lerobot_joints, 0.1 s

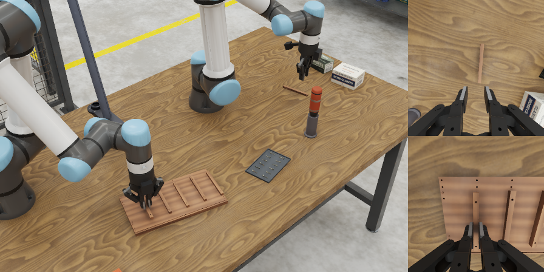R joints 26 9 129 138 90 41, 387 -113 48, -1 0 -100, 27 96 -1, 8. L joints -72 -5 132 127 93 -57, 289 742 114, -5 2 -100, -27 96 4, 30. Camera 1312 -627 1140, -60 49 -63, 65 76 -2
{"right_j1.pos": 25.8, "right_j2.pos": 9.5, "right_j3.pos": 129.1, "right_j4.pos": 138.4, "right_j5.pos": 89.9, "right_j6.pos": 41.4, "right_grip.pos": 10, "left_j1.pos": -72.2, "left_j2.pos": -5.3, "left_j3.pos": 131.8, "left_j4.pos": 126.8, "left_j5.pos": 93.2, "left_j6.pos": -56.7, "left_grip.pos": 35}

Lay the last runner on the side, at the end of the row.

{"right_j1.pos": 25.8, "right_j2.pos": 9.5, "right_j3.pos": 129.1, "right_j4.pos": 138.3, "right_j5.pos": 90.0, "right_j6.pos": 41.5, "right_grip.pos": 0, "left_j1.pos": -75.2, "left_j2.pos": -0.9, "left_j3.pos": 134.0, "left_j4.pos": 133.5, "left_j5.pos": 90.2, "left_j6.pos": -62.8, "left_grip.pos": 35}
